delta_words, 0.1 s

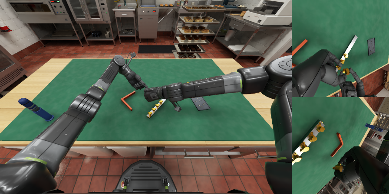R 32 445 423, -4 47 88, -87 41 -26, 11, tips 16 29 124, 15 64 125, 6 45 63, -10 43 56, -21 42 51. L 3 430 454, 73 26 -64, -15 -85 -51, 14, tips 15 -26 125, 15 -67 125, 6 -43 74, -10 -40 66, -22 -39 59. Base. Head 0 46. Camera 592, 0 76 65, 100 0 0

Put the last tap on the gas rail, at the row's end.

R right 12 down 9 away 5 tipnear 3 cw 7 tipleft 3 close 11t500508498i501493498m500500500r500500500l500500500 L left 9 up 4 away 7 tipaway 0 close 1t500500500i500501500m500500500r500500500l500500500
